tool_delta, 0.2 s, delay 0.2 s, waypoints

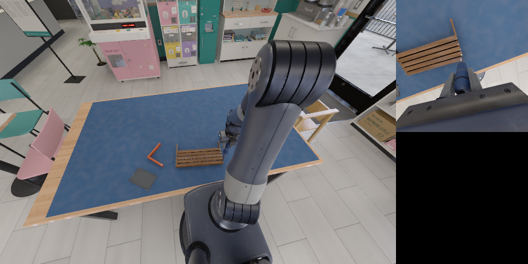R 162 630 374, 0 100 0, 100 0 9, 30. Base. Camera 835, 0 80 60, 100 0 0

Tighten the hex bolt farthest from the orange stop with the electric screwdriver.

R500500506502500500470 B500500500
